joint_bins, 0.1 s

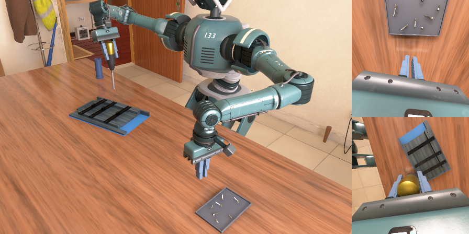R joints 118 77 -99 113 -61 92 130, 370 -294 240, 0 34 -94, 100 0 0, 37. L joints 87 61 -93 86 -91 84 105, 497 382 67, 0 0 -100, 99 -17 0, 8. Torso joints 300. Base. Camera 1020 807 647, -60 -63 -50, -73 69 2

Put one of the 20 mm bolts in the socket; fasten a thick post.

128 128 128 128 128 128 128 0 126 130 129 117 129 127 123 21 128 128 128 128
